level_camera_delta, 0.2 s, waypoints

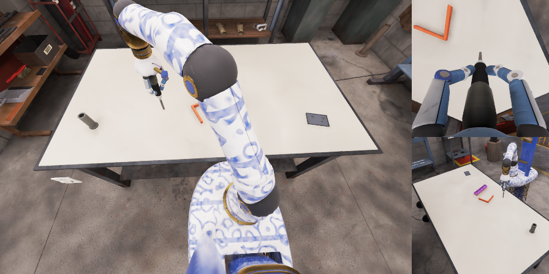R -205 449 476, -1 100 1, -94 0 -35, 23, tips 0 -19 146, 16 10 146, -18 9 147. Base. Camera 700, 0 88 48, 100 0 0

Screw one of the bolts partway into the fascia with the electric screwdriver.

R500500500500500499485t500524487i475482481m528482480 B500399500
